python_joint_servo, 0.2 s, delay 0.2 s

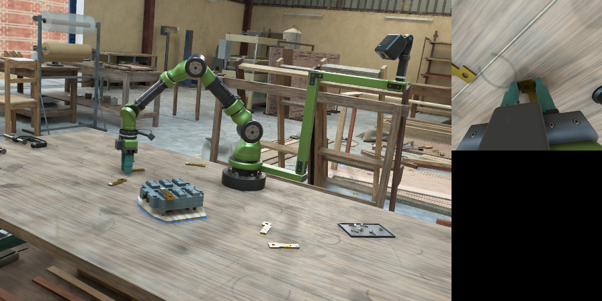R joints 46 40 -15 97 0 52 -51, 246 -381 15, 0 -1 -100, -49 -87 0, 34. Camera 1481 820 532, -83 -51 -23, -54 83 10
arm.servo_j([0.805, 0.705, -0.259, 1.688, -0.002, 0.908, -0.892])
arm.gripper.move(0.034)

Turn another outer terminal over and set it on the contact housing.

arm.servo_j([0.782, 0.698, -0.266, 1.628, -0.134, 1.066, -0.992])
arm.gripper.move(0.042)
